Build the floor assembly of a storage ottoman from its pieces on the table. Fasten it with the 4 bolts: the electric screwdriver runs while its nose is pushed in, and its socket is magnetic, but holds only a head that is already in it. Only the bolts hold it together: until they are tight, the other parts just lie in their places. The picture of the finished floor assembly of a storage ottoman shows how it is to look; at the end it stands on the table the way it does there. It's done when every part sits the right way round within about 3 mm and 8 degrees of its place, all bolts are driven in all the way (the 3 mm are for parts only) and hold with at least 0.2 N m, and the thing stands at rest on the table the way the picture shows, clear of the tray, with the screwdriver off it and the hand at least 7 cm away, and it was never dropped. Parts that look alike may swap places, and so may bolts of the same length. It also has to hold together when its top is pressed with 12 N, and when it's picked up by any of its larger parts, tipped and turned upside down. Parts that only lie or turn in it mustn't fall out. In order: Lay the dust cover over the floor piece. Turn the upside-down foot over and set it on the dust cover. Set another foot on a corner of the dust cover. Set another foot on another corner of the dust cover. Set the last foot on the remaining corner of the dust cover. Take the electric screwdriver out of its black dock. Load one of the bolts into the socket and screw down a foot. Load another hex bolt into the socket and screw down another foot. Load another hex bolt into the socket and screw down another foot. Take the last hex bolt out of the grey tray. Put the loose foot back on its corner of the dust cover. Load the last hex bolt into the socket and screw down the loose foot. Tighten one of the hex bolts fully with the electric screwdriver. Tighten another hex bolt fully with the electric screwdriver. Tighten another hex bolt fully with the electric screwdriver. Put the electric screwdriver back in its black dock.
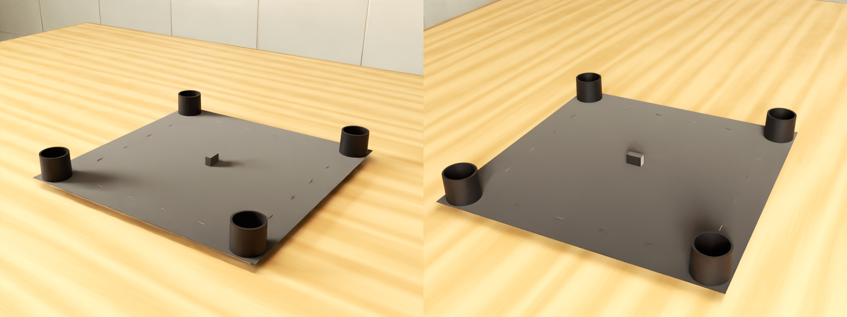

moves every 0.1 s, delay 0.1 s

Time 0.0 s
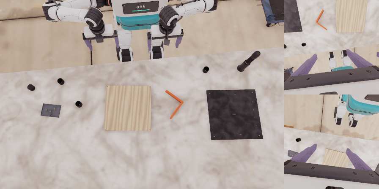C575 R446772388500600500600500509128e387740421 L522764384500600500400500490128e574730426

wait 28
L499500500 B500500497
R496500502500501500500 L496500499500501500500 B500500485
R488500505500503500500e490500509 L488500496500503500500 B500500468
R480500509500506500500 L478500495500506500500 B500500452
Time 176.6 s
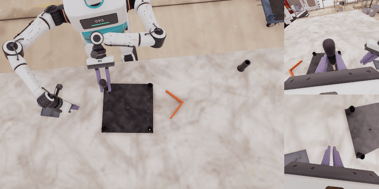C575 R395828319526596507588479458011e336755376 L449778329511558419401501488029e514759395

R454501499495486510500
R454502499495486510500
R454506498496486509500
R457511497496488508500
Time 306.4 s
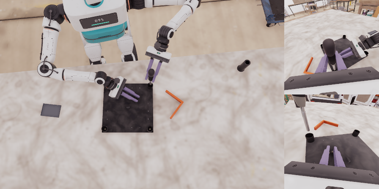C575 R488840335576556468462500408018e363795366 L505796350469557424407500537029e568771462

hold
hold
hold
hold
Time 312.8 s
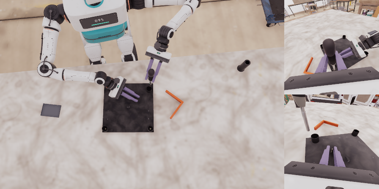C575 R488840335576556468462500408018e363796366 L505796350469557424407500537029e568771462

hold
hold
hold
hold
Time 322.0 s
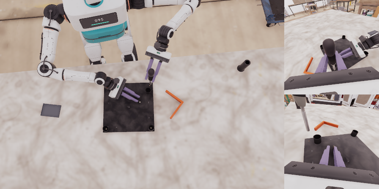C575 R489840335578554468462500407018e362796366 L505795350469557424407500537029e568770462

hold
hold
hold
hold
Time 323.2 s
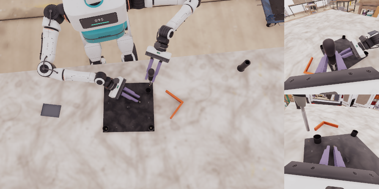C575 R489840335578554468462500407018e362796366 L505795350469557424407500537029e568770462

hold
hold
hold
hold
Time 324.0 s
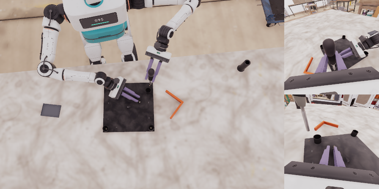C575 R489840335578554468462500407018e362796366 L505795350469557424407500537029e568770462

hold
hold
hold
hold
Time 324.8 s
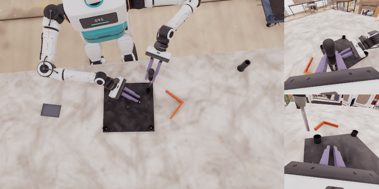C575 R489840335578555468462500407018e362796366 L505795350469557424407500537029e568770462

hold
hold
hold
hold
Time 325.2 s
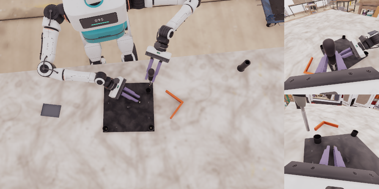C575 R489840335578554468462500407018e362796366 L505795350469557424407500537029e568770462

hold
hold
hold
hold
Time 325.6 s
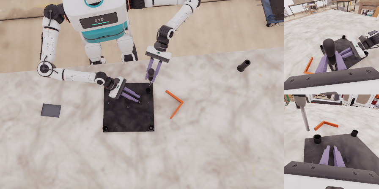C575 R489840335577555468462499407018e363795366 L505795350469557424407500537029e568770462

hold
hold
hold
hold
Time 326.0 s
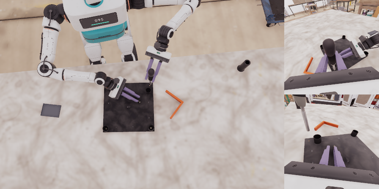C575 R489840335578554468462500407018e362796366 L505795350469557424407500537029e568770462

hold
hold
hold
hold
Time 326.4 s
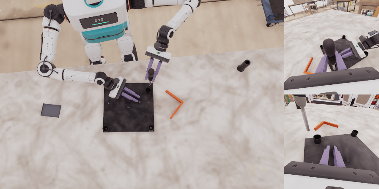C575 R489840335578554468462500407018e362796366 L505795350469557424407500537029e568770462

hold
hold
hold
hold
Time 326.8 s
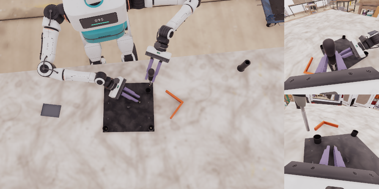C575 R489840335578554468462499407018e362796366 L505795350469557424407500537029e568770462

hold
hold
hold
hold
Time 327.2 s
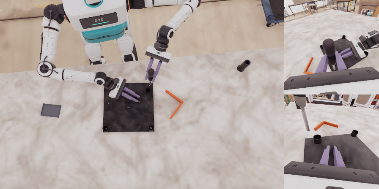C575 R489840335578554468462500407018e362796366 L505795350469557424407500537029e568770462

hold
hold
hold
hold
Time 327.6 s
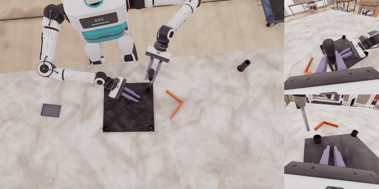C575 R489840335578554468462500407018e362796366 L505795350469557424407500537029e568770462

hold
hold
hold
hold
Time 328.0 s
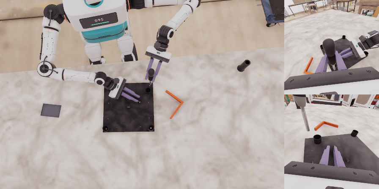C575 R489840335578554468462500407018e362796366 L505795350469557424407500537029e568770462

hold
hold
hold
hold
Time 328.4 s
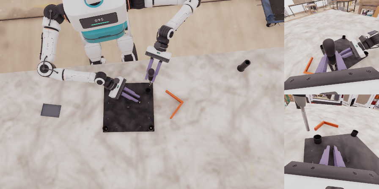C575 R489840335578554468462500407018e362796366 L505795350469557424407500537029e568770462

hold
hold
hold
hold
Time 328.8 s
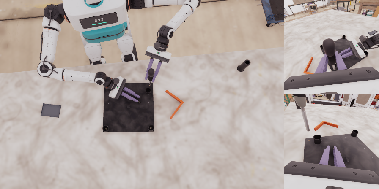C575 R489840335578554468462500407018e362796366 L505795350469557424407500537029e568770462

hold
hold
hold
hold
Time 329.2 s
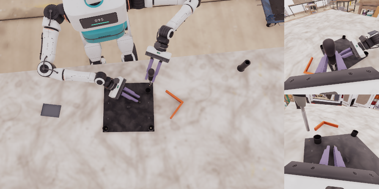C575 R489840335578554468462500407018e362796366 L505795350469557424407500537029e568770462

hold
hold
hold
hold
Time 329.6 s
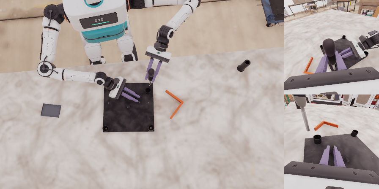C575 R489840335578554468462499407018e362796366 L505795350469557424407500537029e568770462

hold
hold
hold
hold
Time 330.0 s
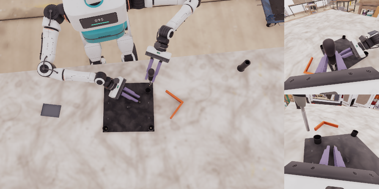C575 R489840335578554468462500407018e362796366 L505795350469557424407500537029e568770462

hold
hold
hold
hold
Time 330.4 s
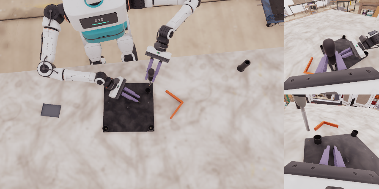C575 R489840335578554468462499407018e362796366 L505795350469557424407500537029e568770462

hold
hold
hold
hold
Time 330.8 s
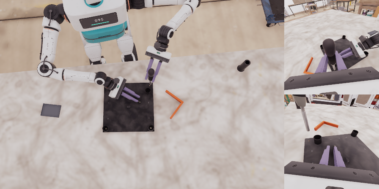C575 R489840335578554468462500407018e362796366 L505795350469557424407500537029e568770462

hold
hold
hold
hold
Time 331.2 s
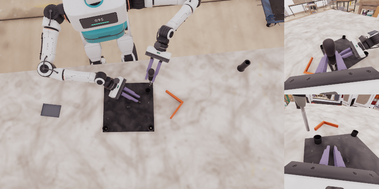C575 R489840335578554468462500407018e362796366 L505795350469557424407500537029e568770462

hold
hold
hold
hold
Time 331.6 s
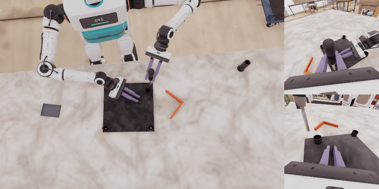C575 R489840335577555468462499407018e363796366 L505795350469557424407500537029e568770462

hold
hold
hold
hold
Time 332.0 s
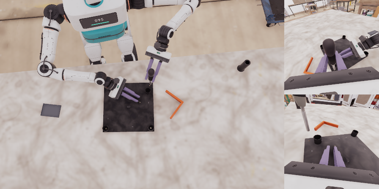C575 R489840335578554468462500407018e362796366 L505795350469557424407500537029e568770462

hold
hold
hold
hold
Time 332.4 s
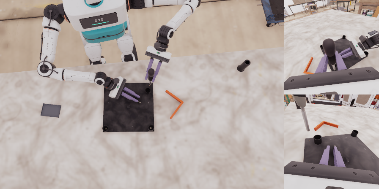C575 R489840335578554468462500407018e362796366 L505795350469557424407500537029e568770462

hold
hold
hold
hold
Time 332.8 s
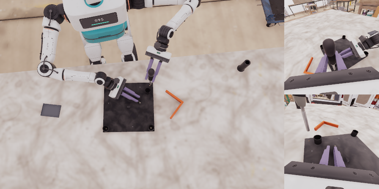C575 R489840335577555468462500407018e363796366 L505795350469557424407500537029e568770462

hold
hold
hold
hold
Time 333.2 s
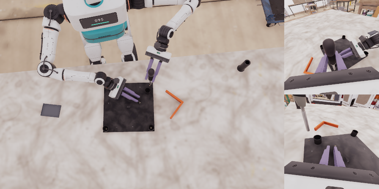C575 R489840335578554468462500407018e362796366 L505795350469557424407500537029e568770462

hold
hold
hold
hold
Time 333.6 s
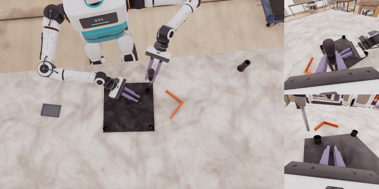C575 R489840335578554468462500407018e362796366 L505795350469557424407500537029e568770462

hold
hold
hold
hold
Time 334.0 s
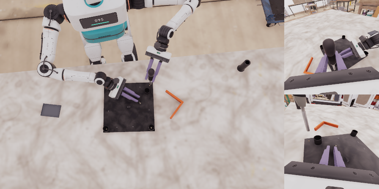C575 R489840335578554468462500407018e362796366 L505795350469557424407500537029e568770462

hold
R497515501
R497510501
R497504501
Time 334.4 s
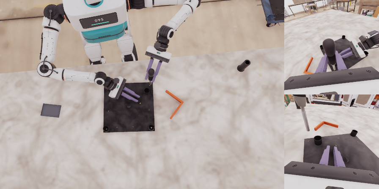C575 R488840335578554468462500407018e362796366 L505795350469557424407500537029e568770462

R498497501
R493494503
R486493506
R484499506
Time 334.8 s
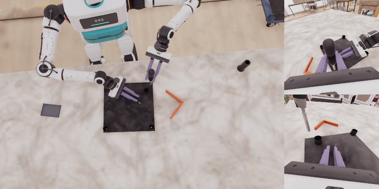C575 R487839335576557469462500408018e362794366 L505796349469557424407500537029e568770462

R488505505
R493507503
R498507501
R500507499
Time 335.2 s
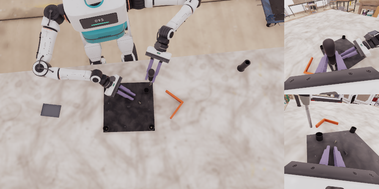C575 R481840338576557469462500408018e356795367 L505796349469557424407500537029e568770462

R499508499
R498509500
hold
hold
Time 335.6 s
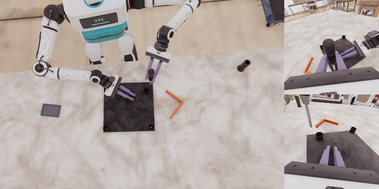C575 R482840337577556468462500407018e356796368 L505796350469557424407500537029e568770462

hold
hold
hold
hold
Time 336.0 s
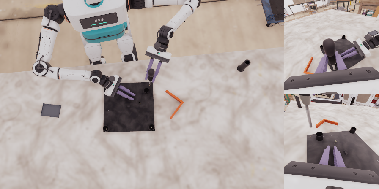C575 R482840337577556468462500407018e356796368 L505796350469557424407500537029e568770462

hold
hold
hold
hold
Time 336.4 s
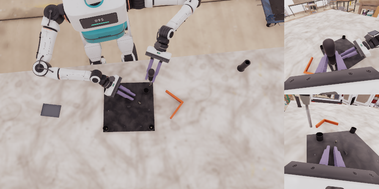C575 R482840337577556468462500407018e356796368 L505796350469557424407500537029e568770462

hold
hold
hold
hold
